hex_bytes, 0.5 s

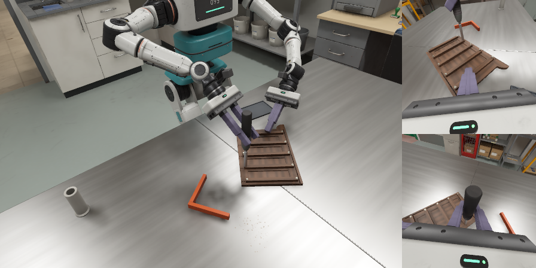R 109 546 624, 55 64 -54, -70 0 -72, 31. L 209 666 808, -49 57 -66, -80 0 60, 0. Base. Camera 703, -5 64 77, 100 8 0

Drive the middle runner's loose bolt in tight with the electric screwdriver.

8168027EE800800800FFF800800800800800800FFF800800800
